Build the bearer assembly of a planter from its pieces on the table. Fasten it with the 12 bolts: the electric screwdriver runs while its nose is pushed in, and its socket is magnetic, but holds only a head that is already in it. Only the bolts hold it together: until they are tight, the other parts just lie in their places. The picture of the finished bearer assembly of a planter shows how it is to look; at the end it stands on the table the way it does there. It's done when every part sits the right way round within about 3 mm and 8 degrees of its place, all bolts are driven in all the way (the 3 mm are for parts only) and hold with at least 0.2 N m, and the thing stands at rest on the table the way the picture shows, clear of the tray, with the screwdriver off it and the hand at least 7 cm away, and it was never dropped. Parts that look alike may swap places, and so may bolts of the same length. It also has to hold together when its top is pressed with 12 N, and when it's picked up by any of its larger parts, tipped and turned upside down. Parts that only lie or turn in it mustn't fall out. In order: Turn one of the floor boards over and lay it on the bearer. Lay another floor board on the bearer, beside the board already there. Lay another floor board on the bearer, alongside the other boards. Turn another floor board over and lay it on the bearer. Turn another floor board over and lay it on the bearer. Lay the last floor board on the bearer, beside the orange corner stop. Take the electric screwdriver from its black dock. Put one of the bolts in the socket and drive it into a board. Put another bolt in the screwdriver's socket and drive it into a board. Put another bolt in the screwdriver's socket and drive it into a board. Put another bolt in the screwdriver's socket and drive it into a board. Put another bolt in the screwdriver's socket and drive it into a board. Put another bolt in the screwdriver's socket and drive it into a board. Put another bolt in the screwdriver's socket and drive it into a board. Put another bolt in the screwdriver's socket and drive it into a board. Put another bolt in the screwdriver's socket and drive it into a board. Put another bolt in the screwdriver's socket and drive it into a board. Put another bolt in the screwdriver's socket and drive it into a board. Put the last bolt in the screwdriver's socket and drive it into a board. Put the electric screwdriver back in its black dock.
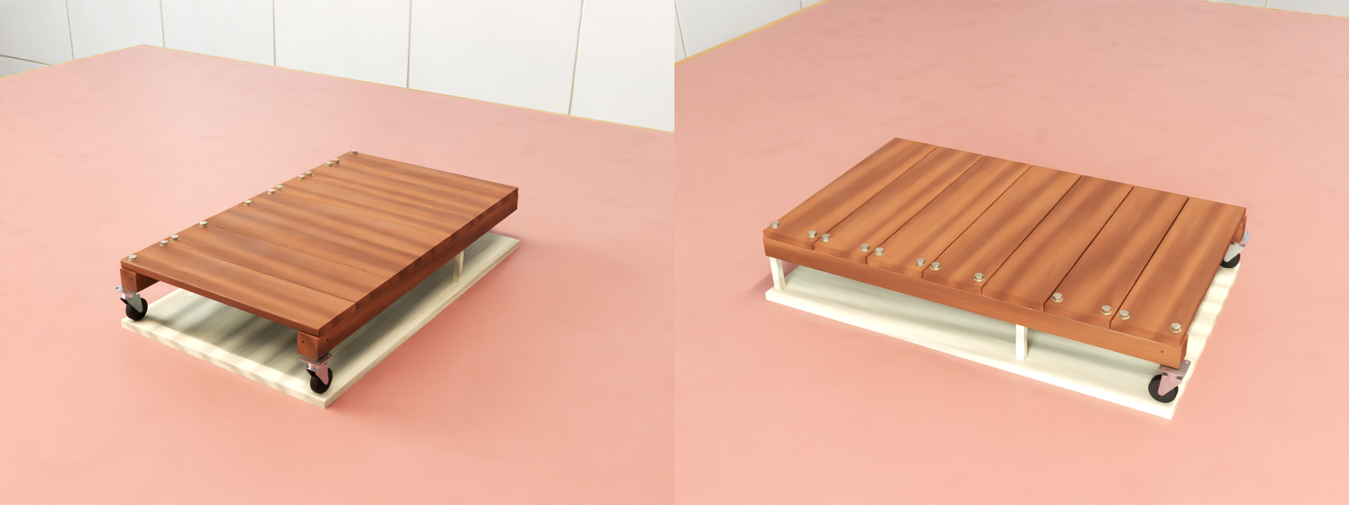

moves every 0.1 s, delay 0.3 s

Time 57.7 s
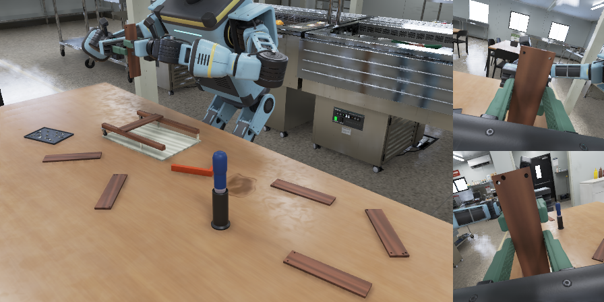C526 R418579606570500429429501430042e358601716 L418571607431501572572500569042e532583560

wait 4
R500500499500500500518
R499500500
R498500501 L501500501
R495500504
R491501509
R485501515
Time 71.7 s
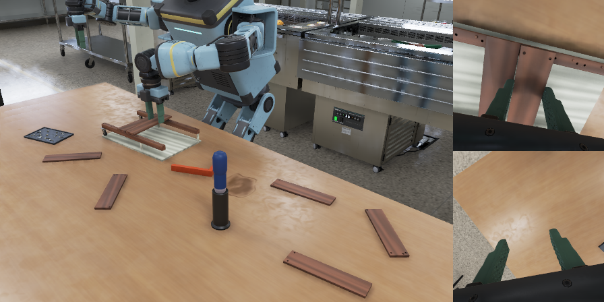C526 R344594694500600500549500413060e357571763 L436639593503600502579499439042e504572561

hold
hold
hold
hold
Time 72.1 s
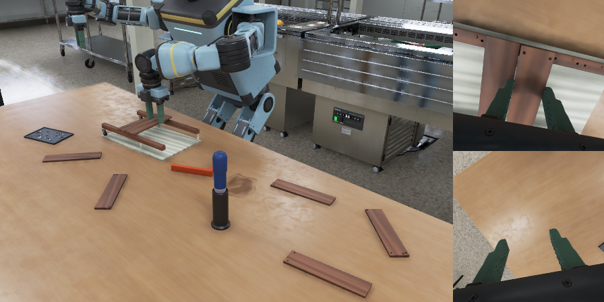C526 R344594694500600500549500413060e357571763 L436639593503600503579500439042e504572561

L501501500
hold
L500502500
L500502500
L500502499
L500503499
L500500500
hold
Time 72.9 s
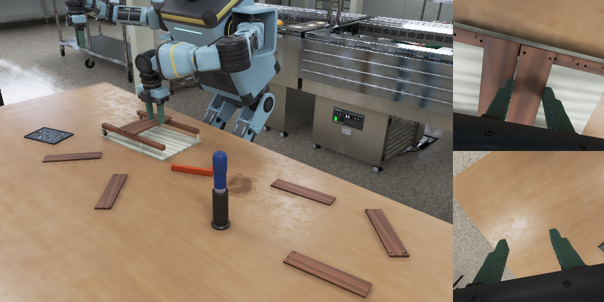C526 R344594694500600500549500413060e357571763 L436640593503600503579500439042e504572561

hold
hold
hold
hold
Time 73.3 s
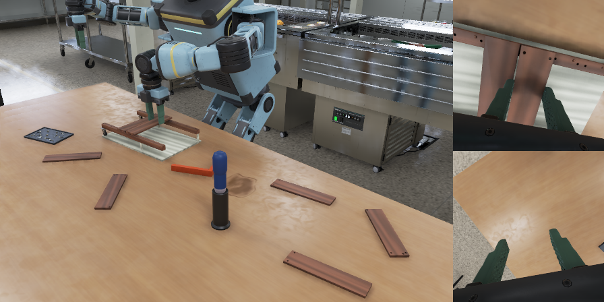C526 R344594694500600500549500413060e357571763 L436640593503600503579500439042e504572561

hold
hold
hold
L499500499
hold
L499500500
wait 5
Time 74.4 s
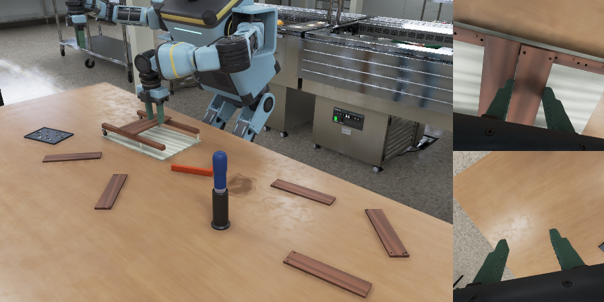C526 R344594694500600500549500413060e357571763 L436640593503600503579500439042e504572561

hold
hold
hold
L501500500
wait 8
L500500500500500500514
L500500500500500500508
hold
hold
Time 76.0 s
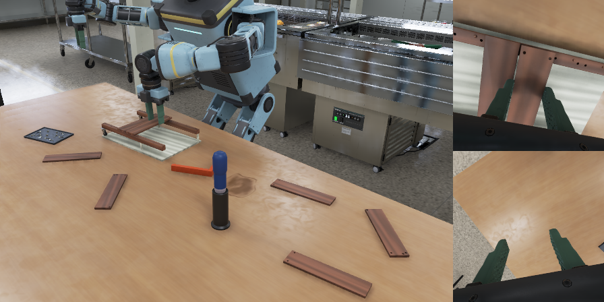C526 R344594694500600500549500413060e357571763 L436640593503600503579500439042e504572561

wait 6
L500499500
L501497501500500500474
L501497501
L500498500
hold
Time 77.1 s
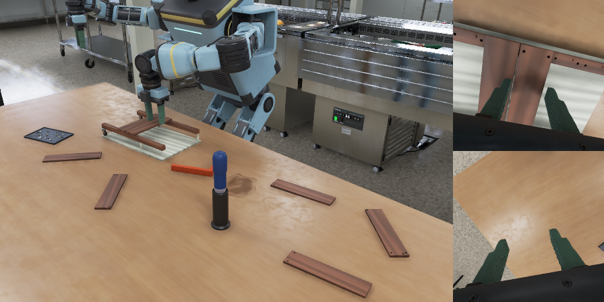C526 R344594694500600500549500413060e357571763 L436640593503600503579500439050e504572561

hold
L500501501
L500502501
L500502500
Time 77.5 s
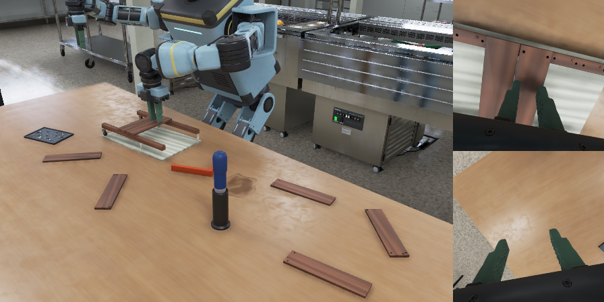C526 R344594694500600500549500413060e357571763 L436639593503600503579500439024e504572561

L500503500
L500503500
L500503500
hold
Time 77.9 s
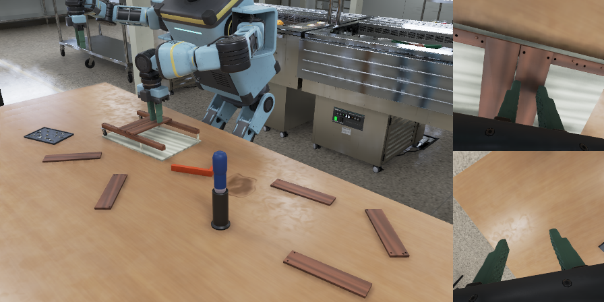C526 R344594694500600500549500413060e357571763 L436639594503600503579500439024e504572561

L500500500
hold
hold
hold
hold
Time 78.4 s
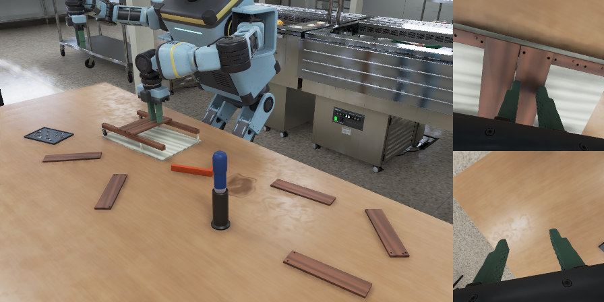C526 R344594694500600500549500413060e357571763 L436640594503600503579500439024e504572561

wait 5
L500501500
L500502500
L500502500500501500500
hold
L499502500500501500500
hold
L499502500500501499500
hold
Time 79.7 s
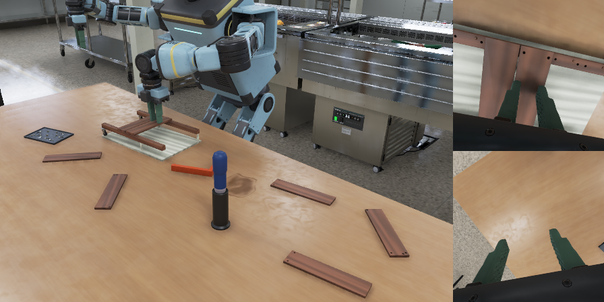C526 R344594694500600500549500413060e357571763 L436640594503600503578500438023e504572561

hold
L500502500
hold
L500501500
L500501501
hold
L499502501
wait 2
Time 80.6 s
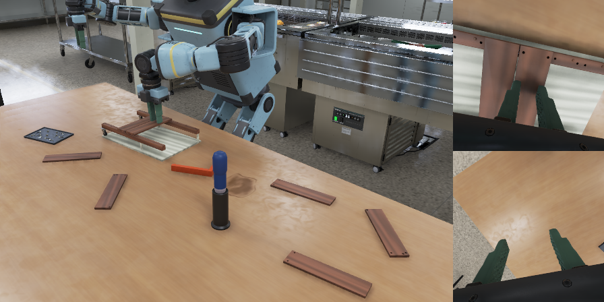C526 R344594694500600500549500413060e357571763 L436640594503600503578499437024e504572561

hold
hold
L500501500
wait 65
L500502500
hold
L499502500500501500500
hold
L499501500
hold
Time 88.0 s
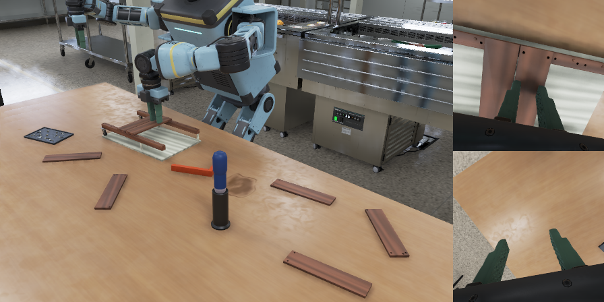C526 R344594694500600500549500413060e357571763 L436640594503600503578499437024e504572561

L498502499
L499502499
hold
L501501500
hold
L501501501
L500502502
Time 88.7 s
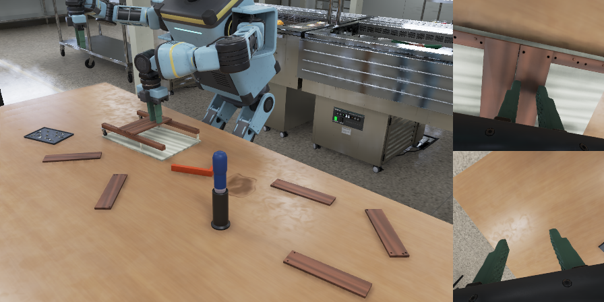C526 R344594694500600500549500413060e357571763 L436640594503600503577499436024e503572561

hold
L499501501
hold
L498502500500501500500
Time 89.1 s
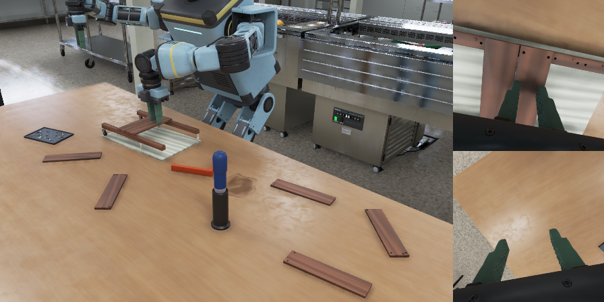C526 R344594694500600500549500413060e357571763 L436640594503600503577499436023e503572561

L499502500
L500501499
L501501499
hold
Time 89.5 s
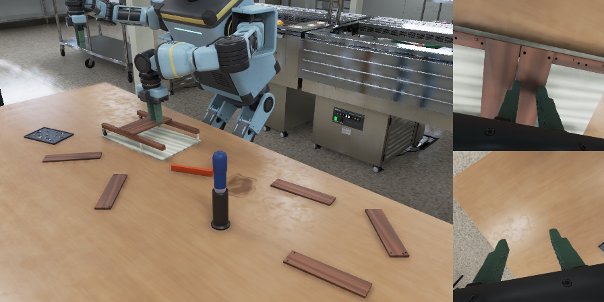C526 R344594694500600500549500413060e357571763 L436640594503600503577499436024e503572561

hold
hold
hold
hold
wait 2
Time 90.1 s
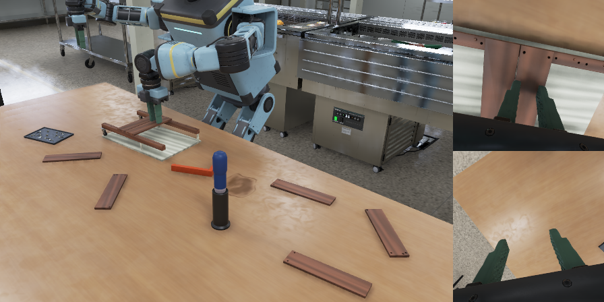C526 R344594694500600500549500413060e357571763 L436640594503600503577500436024e503573561

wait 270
L500500500
L501493500
L503484499500499500536
L512476491500496500500
L524473481500492500500
L533480474500489500500
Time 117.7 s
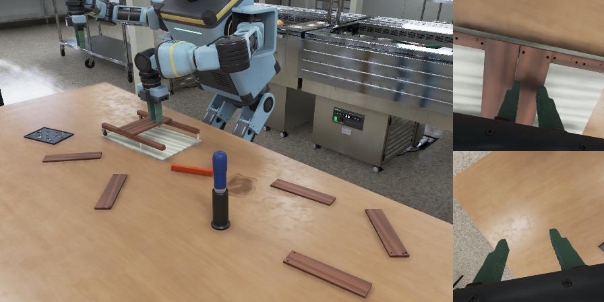C526 R344594694500600500549500413060e357571763 L436638594503600503577499436024e504572561

L537490472500487500500
L537497469500485500500e547497500
L536499467499484500500
L536500466499483500500
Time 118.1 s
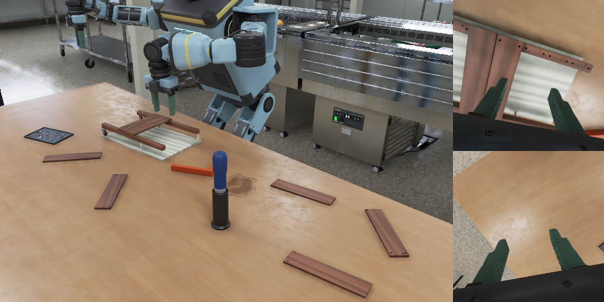C526 R344594694500600500549500413060e357571763 L447628585502600503585500447060e516568559

L536500465500482500500
L537500466500482500500
L537500469499481499500
L536500470499481499500
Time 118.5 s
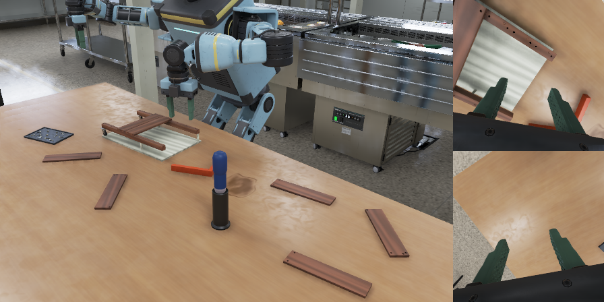C526 R344594694500600500549500413060e357571763 L463628570501600503595500470060e537568560

L535499469499481500500
L537498468499481500500
L539498467500481500500
L538499468500480500500
